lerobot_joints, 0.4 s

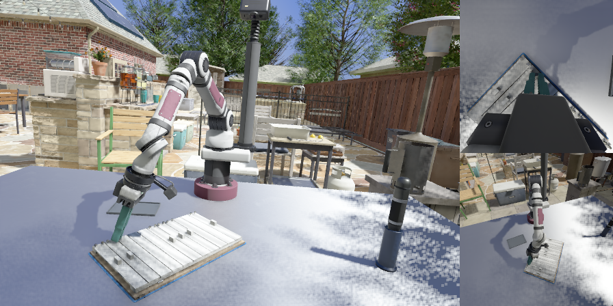R joints 17 50 90 -41 44 88, 436 -207 36, 2 -32 -95, -100 2 -3, 6. Camera 1064 57 396, -98 -1 -21, -3 100 7
{"j1.pos": 16.6, "j2.pos": 49.8, "j3.pos": 90.2, "j4.pos": -41.3, "j5.pos": 43.6, "j6.pos": 87.6, "grip.pos": 8}

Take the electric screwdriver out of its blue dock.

{"j1.pos": 16.6, "j2.pos": 49.9, "j3.pos": 90.2, "j4.pos": -41.4, "j5.pos": 43.5, "j6.pos": 87.7, "grip.pos": 26}
